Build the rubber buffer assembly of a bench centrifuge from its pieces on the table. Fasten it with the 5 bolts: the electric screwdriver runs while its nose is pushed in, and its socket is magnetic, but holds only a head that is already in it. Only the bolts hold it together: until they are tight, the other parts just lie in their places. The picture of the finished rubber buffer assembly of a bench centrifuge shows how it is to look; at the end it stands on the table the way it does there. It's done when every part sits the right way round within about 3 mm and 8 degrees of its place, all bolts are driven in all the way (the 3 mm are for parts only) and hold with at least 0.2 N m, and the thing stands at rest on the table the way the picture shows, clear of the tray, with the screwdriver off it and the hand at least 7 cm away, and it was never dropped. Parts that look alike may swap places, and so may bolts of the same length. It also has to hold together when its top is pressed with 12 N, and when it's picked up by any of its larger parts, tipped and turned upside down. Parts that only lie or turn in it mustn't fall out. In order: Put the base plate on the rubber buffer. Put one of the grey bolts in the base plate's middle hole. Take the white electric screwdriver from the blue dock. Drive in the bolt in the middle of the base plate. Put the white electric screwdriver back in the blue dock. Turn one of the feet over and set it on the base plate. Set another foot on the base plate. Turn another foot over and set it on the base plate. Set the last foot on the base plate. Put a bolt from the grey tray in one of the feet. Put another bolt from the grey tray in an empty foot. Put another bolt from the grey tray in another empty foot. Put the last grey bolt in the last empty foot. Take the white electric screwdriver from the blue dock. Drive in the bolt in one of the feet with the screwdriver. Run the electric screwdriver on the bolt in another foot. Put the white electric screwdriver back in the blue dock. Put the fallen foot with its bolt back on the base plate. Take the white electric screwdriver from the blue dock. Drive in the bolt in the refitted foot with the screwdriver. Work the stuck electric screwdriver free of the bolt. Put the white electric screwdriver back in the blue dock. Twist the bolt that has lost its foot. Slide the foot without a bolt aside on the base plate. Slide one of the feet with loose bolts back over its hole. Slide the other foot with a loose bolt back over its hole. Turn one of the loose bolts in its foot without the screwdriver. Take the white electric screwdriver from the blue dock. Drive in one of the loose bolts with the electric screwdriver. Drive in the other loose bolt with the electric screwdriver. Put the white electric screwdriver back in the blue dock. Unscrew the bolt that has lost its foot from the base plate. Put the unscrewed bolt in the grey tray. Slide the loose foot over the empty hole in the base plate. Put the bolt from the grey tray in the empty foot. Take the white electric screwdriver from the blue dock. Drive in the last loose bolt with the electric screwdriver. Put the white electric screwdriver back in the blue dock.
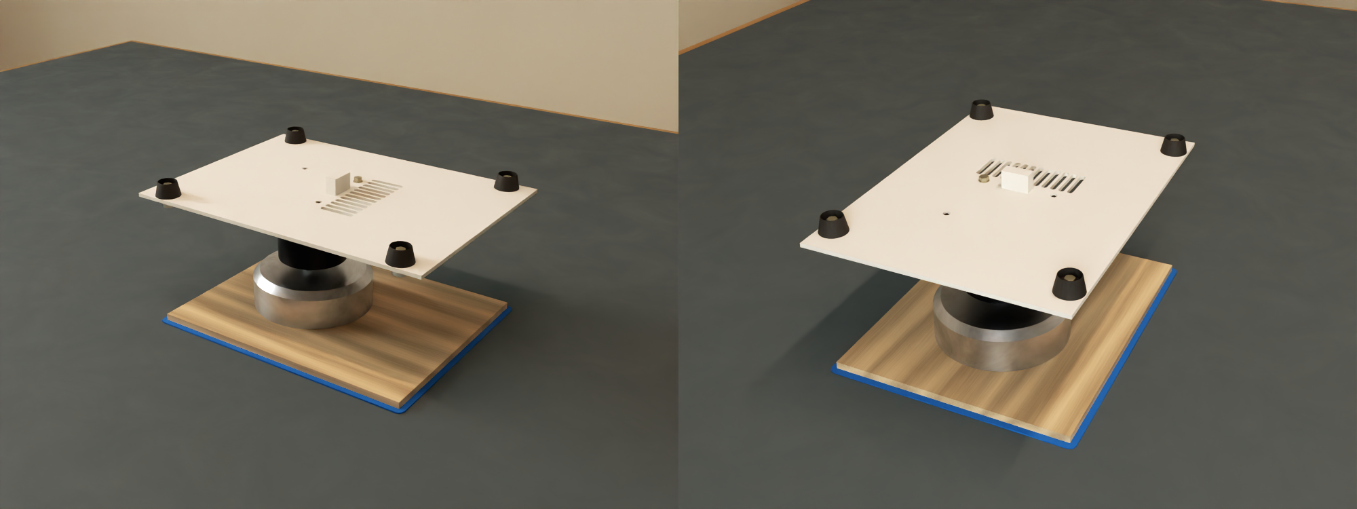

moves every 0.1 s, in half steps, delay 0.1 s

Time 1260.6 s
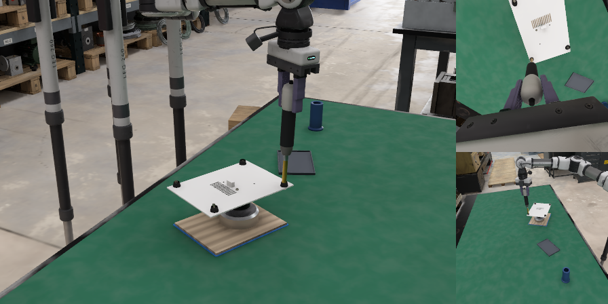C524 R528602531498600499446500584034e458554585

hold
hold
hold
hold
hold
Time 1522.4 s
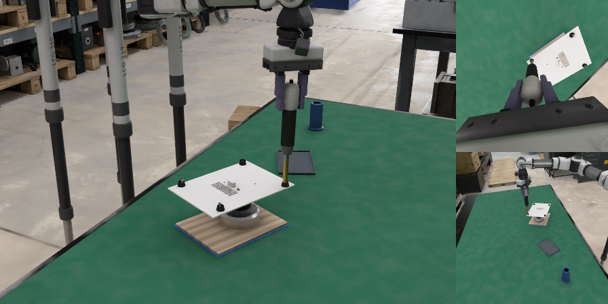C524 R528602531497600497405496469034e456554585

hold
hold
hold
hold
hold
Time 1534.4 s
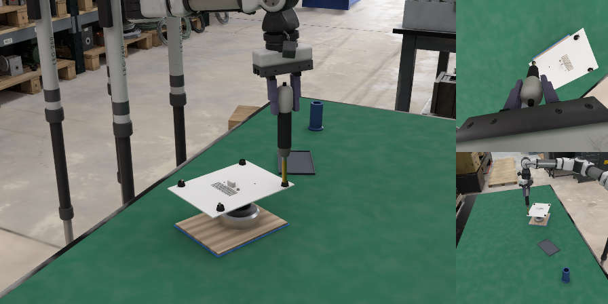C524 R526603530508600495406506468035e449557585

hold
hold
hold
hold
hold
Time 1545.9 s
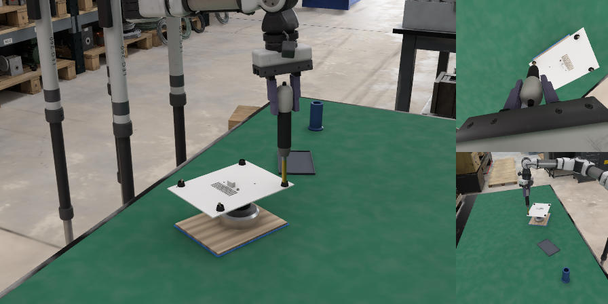C524 R526604531508599494405505468035e448557585

R484550505499502502500
hold
hold
hold
hold
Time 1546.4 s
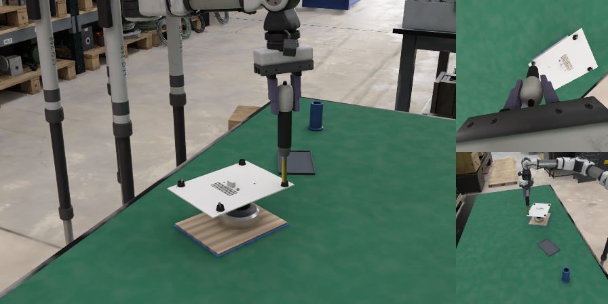C524 R526604531506599492405503468035e448556586

R483548502
hold
hold
hold
hold
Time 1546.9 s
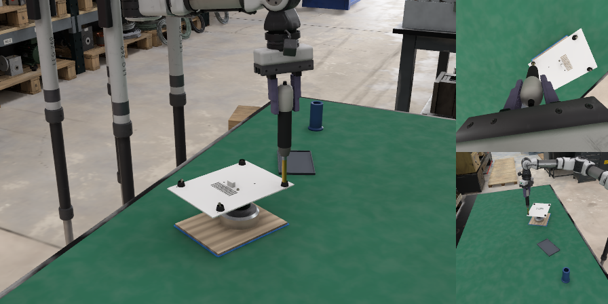C524 R526604531506599491405503468034e448556586

R483548502
R481548498506502495500
R479548494509502494500
R478548493509500494500
R476546492512500494500
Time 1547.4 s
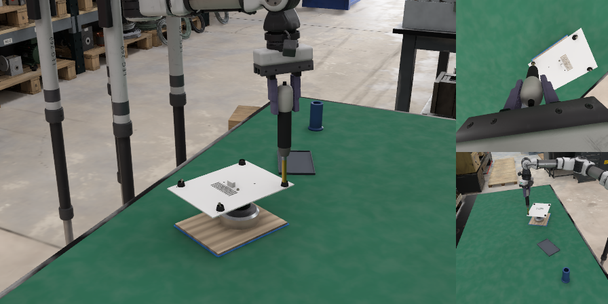C524 R526604531506600492405504468034e448556586

R474546491512502494500
R473546489513502492500
hold
R474546491
hold
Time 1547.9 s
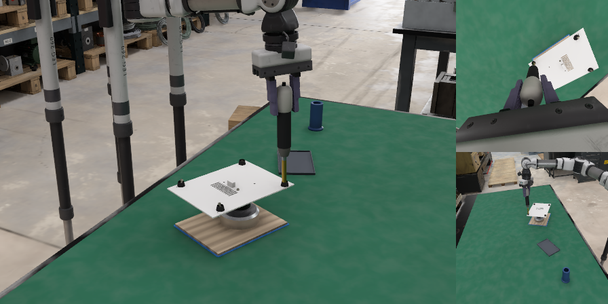C524 R525604530508600495406506468035e448557585

hold
hold
hold
hold
hold
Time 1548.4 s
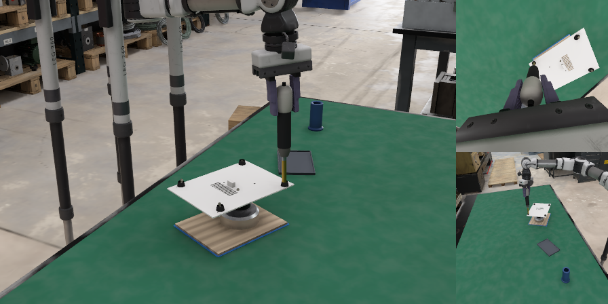C524 R525604530509600495406506468035e448557585

hold
R473546492
R475546494506504499500
R477546498
R478544499503502500500
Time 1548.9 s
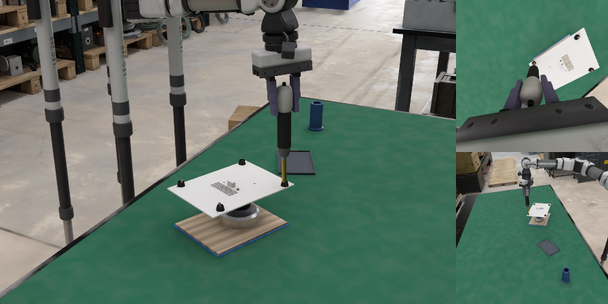C524 R526604530508600495405506468035e448557585

R479544502502502501500
R482544504499502502500
R484542505499502502500
hold
hold
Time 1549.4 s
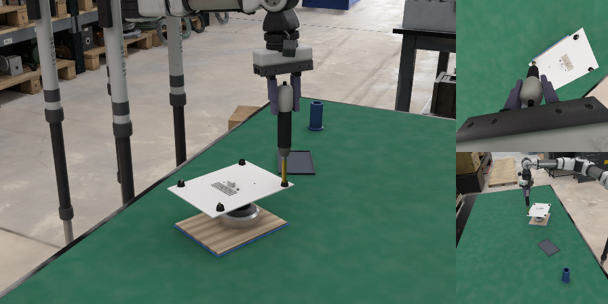C524 R526604531507599492405504468035e447556586

R482542501
R482542501503502500500
hold
hold
hold
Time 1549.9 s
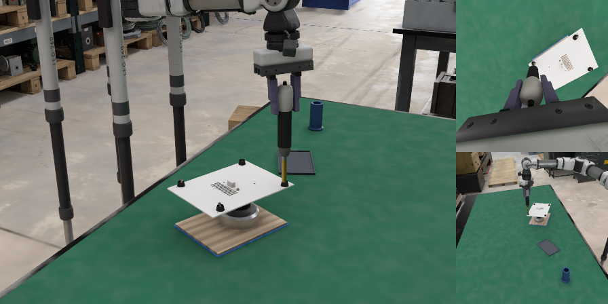C524 R526604531506599492405504469035e447556586

hold
hold
hold
R481544498505502496500
R480546497508500496500
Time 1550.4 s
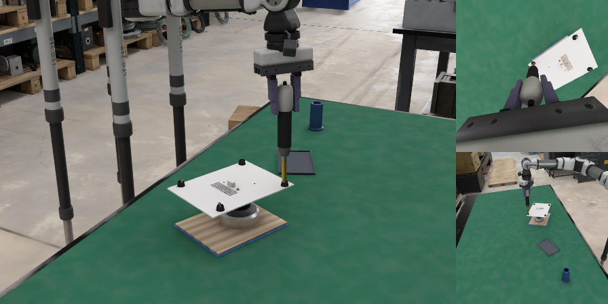C524 R526604531506599492405503469034e447556586

R478546493508500496500
R477548490511500496500
R476548489512502494500
R474548491512502494500
hold
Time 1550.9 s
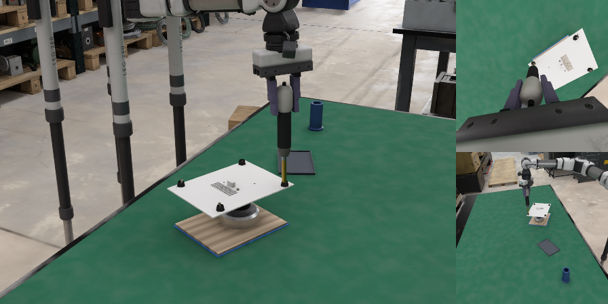C524 R525604530507600494405505468035e448557586

hold
hold
R475548494
hold
hold
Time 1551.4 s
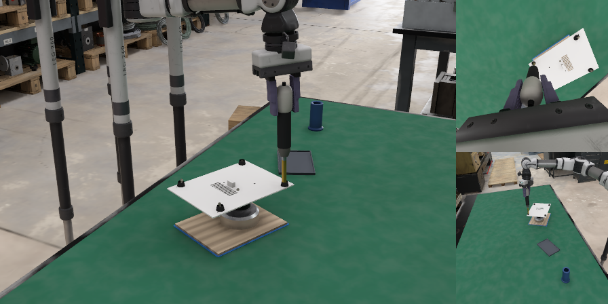C524 R525604530508600494406506468035e448557585

hold
hold
hold
R475548494
R477548498507504498500
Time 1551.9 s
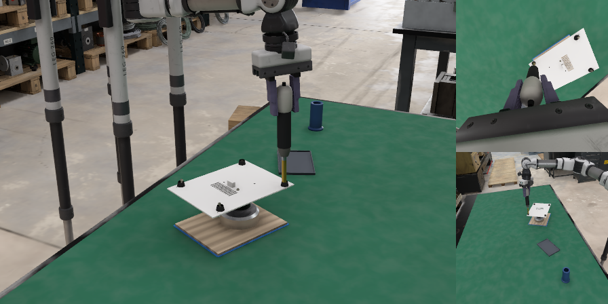C524 R525604530508600494406506468035e448557585

R480548500504504498500
R480548503503502500500
R482548504502502501500
R484548505500502500500
R485548506499502502500
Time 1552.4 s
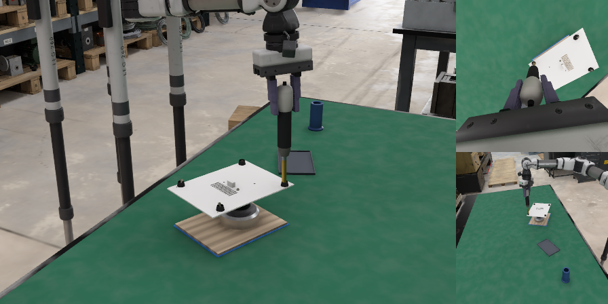C524 R526604531507599492405504469035e447556586

hold
hold
hold
hold
hold
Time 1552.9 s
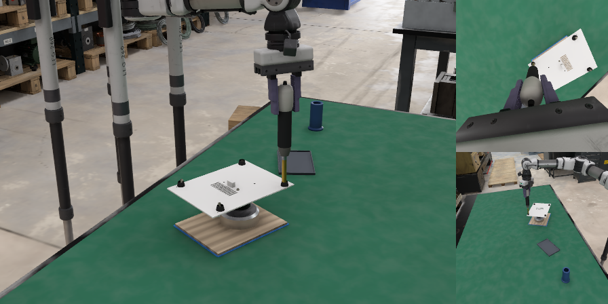C524 R526604531506599490405502469034e447556586

R485548504
hold
hold
hold
hold
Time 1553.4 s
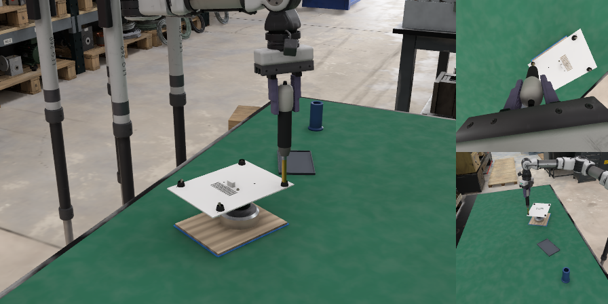C524 R526604531505599490405502469034e447556586

R483550500508500496500
R481550496509500494500
R478550493512502494500
R476550492512502494500
R476550492513502492500
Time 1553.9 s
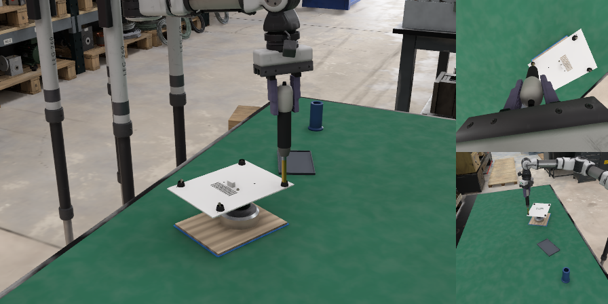C524 R525604531506599492405503468034e448556586

R474552491513500492500
hold
hold
hold
hold
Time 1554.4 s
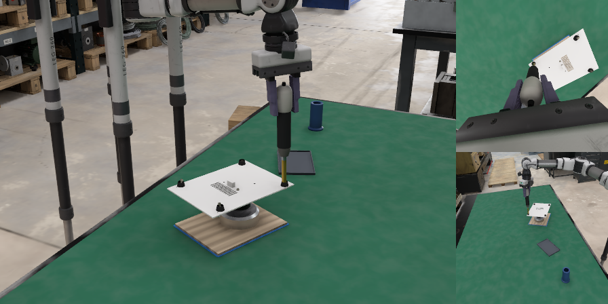C524 R525604530508599494406505467035e448557586

hold
hold
hold
hold
R475550494510504497500
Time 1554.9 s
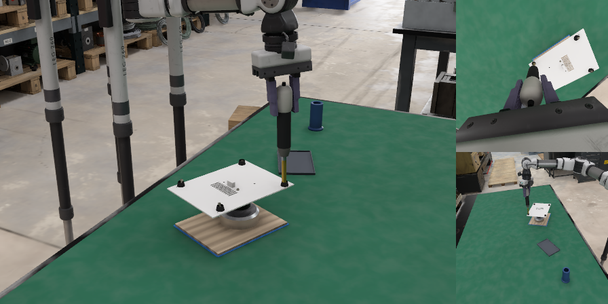C524 R525604530508599494406506467035e448557585

R476550492
R480546493510502500500
R485544496508502503500
R490540497508502506500
R491538498508502506500
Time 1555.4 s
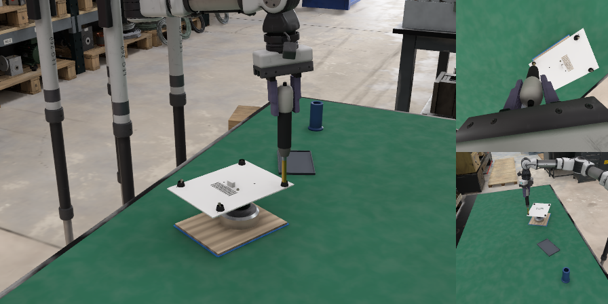C524 R526604530506600494405504468035e449556585

R496536499508502509500
R497534500507502508500
R496532499
hold
hold
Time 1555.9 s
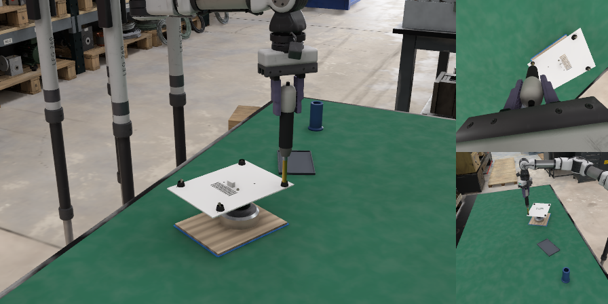C524 R527604530502600494405500469034e452556585

hold
hold
R494532501507502500500
R497528500
R497524500508500503500
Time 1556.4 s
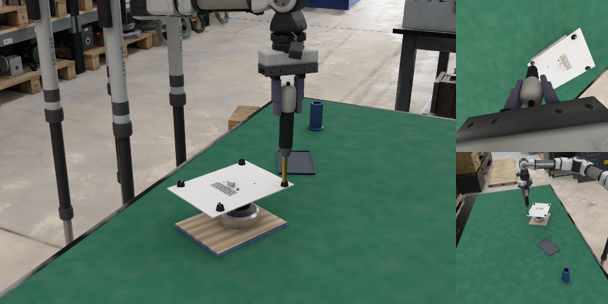C524 R527604530501600494405499469034e453555585

R500522500508500503500
R502518501508500503500
R503514502505500504500
R502512504
R500512503506500502500
